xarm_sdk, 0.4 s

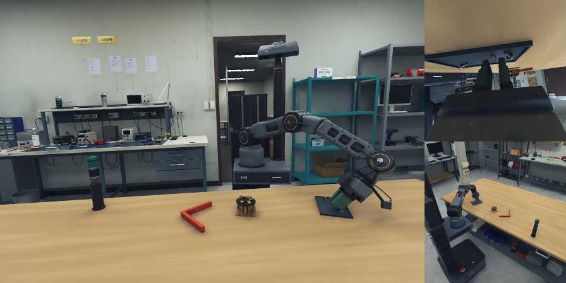R 517 273 30, -8 -64 -77, 99 -12 0, 16. Base. Camera 1251 -54 369, -98 -14 -15, -14 99 -4
arm.set_servo_cartesian([517.4, 272.7, 30.4, -179.8, 40.0, 83.3])
arm.set_gripper_position(143)
base.move(0.0, 0.0, 0.0)

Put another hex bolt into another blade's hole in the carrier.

arm.set_servo_cartesian([517.5, 272.9, 28.4, -180.4, 40.2, 82.9])
arm.set_gripper_position(89)
